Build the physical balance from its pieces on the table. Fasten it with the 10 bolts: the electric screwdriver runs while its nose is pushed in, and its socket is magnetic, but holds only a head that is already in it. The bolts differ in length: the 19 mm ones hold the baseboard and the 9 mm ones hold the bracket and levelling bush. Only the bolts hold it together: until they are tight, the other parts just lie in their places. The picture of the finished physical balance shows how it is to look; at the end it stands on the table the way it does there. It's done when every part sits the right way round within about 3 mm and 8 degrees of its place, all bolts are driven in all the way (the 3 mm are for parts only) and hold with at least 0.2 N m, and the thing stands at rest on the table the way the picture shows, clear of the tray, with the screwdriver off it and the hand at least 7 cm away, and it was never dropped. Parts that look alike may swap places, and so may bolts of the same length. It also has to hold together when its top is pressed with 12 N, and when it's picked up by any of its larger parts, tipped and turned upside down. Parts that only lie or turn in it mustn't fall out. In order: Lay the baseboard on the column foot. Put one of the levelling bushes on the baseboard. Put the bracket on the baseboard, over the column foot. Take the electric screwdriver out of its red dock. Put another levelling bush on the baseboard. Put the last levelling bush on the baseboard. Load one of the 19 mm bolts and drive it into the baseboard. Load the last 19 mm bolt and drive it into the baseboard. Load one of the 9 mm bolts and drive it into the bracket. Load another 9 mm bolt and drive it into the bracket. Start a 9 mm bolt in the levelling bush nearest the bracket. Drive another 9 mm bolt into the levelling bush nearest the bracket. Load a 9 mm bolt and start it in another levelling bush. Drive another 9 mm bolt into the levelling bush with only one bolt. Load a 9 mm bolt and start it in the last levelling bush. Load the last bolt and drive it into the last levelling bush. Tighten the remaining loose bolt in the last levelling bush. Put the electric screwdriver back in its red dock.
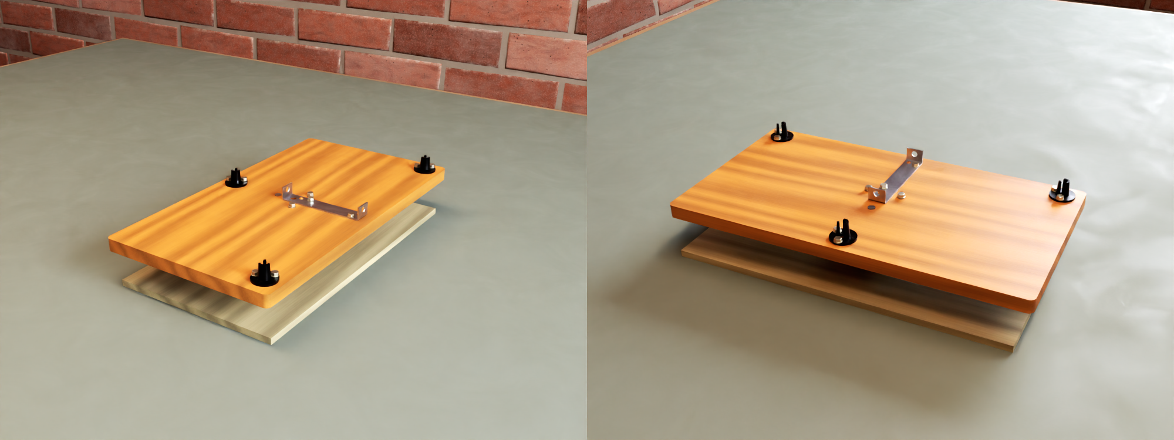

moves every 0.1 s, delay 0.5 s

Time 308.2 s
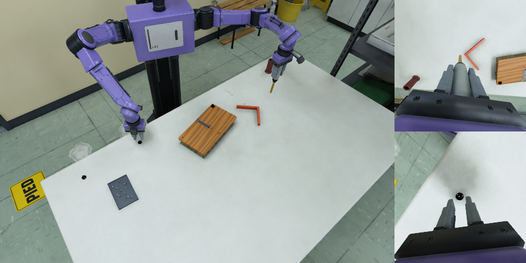C552 R426759439498600502600502502026e382643479 L606701501499600499415499447032e586666578

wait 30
R500504500
R499510500
R499515500500499500500
R498516500
R499515500
R499513501
R500509501
hold
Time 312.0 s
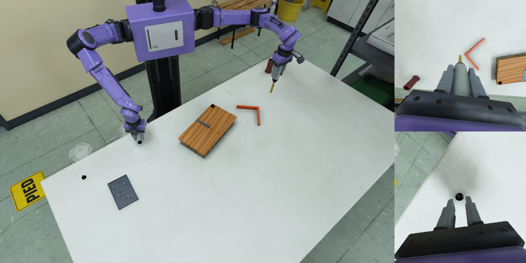C552 R426761439498600502600502502026e383644478 L606701501499600499415499447032e586666578

hold
hold
hold
R499500500
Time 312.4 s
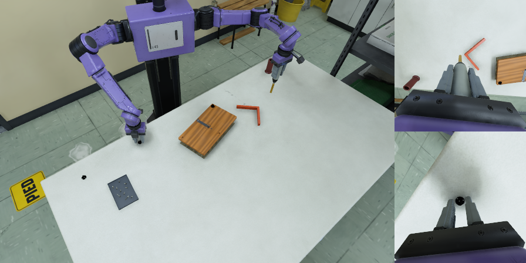C552 R425766439498600502600502503026e384647477 L606701501499600499415499447032e586666578

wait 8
R500499500500500500495
hold
hold
R500500500500500500495
hold
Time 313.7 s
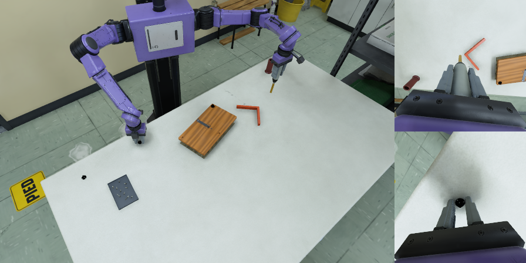C552 R425767439498600502600502503026e384647477 L606701501499600499415499447032e586666578

R499500500500500500495
Re497502500
R499500500500500500497
hold
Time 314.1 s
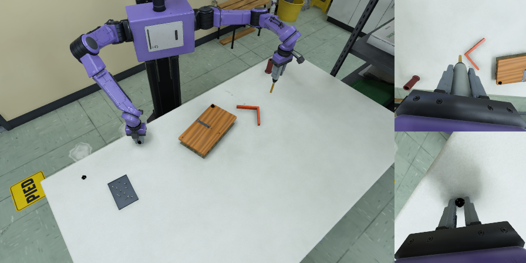C552 R425767439498600502600502503016e384647477 L606701501499600499415499447032e586666578

R500500501500500500497
hold
hold
R500501500
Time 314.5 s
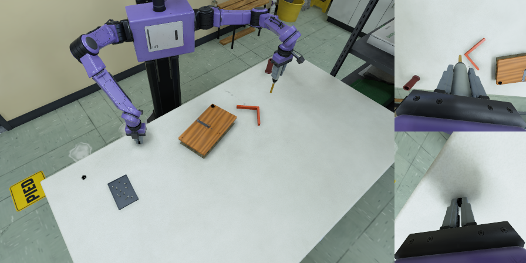C552 R425767439498600502600502503009e384648477 L606701501499600499415499447032e586666578

hold
hold
hold
hold
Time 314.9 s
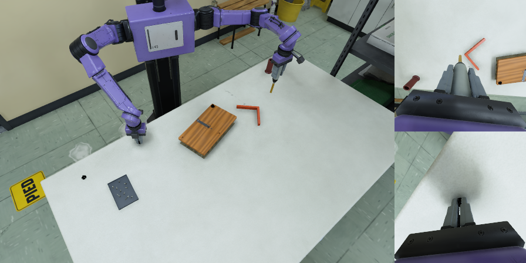C552 R425767439498600502600502503009e384648477 L606701501499600499415499447032e586666578

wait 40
R499499500500498500500
R500495500500492500500
R500489500500484500500
R502482501500474500500
R504478503500466500500e484496505
R509478507500460500500
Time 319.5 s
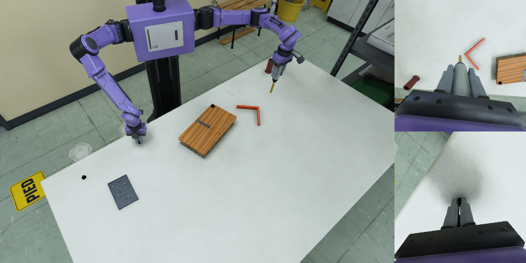C552 R425767439498600502600502503009e384648477 L606701501499600499415499447032e586666578

R512480509500457500500
R514484511500456500500
R515487511500456500500e494502501
R516490512500457500500
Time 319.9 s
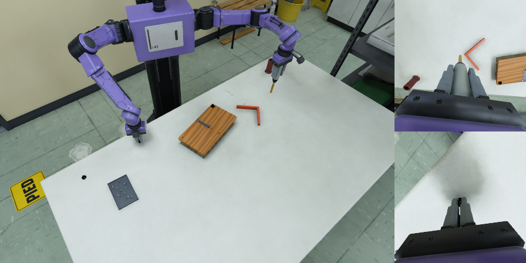C552 R426763439498600501598502520008e382647478 L606701501499600499415499447032e586666578

R517491514500457500500
R519492516500457500500e501504498
R521492517500456500500
R523491518501456500500
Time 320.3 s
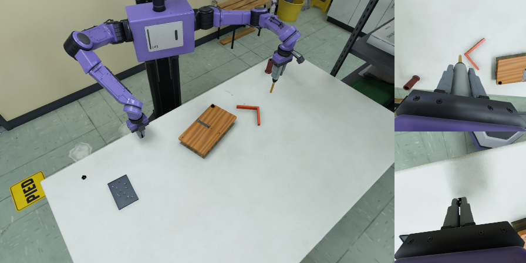C552 R431755442497600499570502572008e377645479 L606701501499600499415499447032e586666578

R523491518501457500500e505504497
R523491518500457500500
R523492517500457499500
R524493517500456499500e509506497
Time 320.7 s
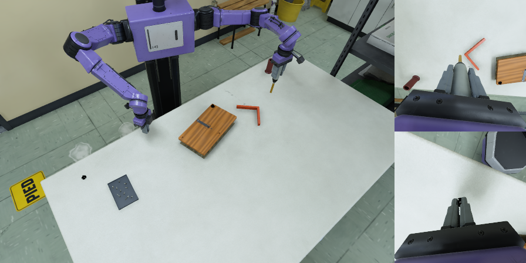C552 R438752447498600498522502598008e377647479 L606701501499600499415499447032e586666578

R524494518500456500500
R524493518500456500500
R524492517500457500500e511506496
R523492518500457500500
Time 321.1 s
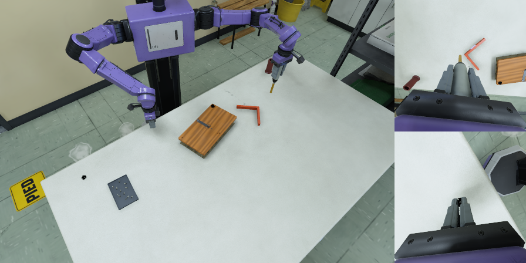C552 R447749453499600498467502594008e379648478 L606701501499600499415499447032e586666578

R523493518500457499500
R522493518500456499500e512507496
R522494517500457500500
R521494515500459500500
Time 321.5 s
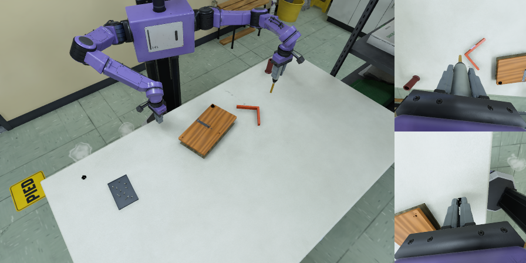C552 R455747459500600498426502568008e383649477 L606701501499600499415499447032e586667578

R519495514500464500500e513508497
R515495511500472499500
R510497507500481500500
R505498503500490500500
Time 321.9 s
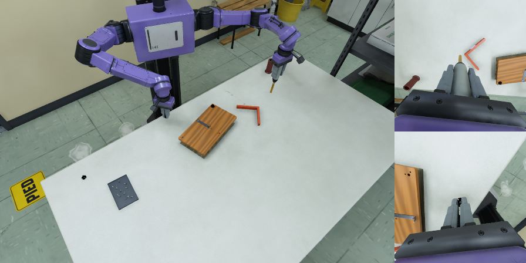C552 R464744467502600498402502519008e387651476 L606701501499600499415499447032e586667578

hold
hold
hold
hold
